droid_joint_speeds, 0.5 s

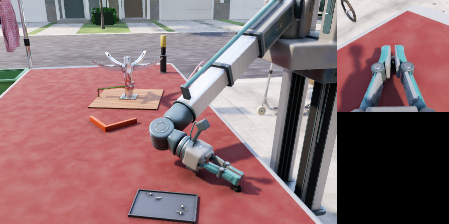R joints -35 66 172 172 73 -92 65, 495 578 37, -67 70 -25, 72 69 0, 6. Torso joints 694. Base. Camera 783 1169 456, -19 -91 -36, -98 20 0

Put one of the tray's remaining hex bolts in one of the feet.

[0.00, -0.01, 0.001, 0.001, 0.00, 0.00, -0.01, 1.00, 0.000, 0.000, 0.000, 0.000]
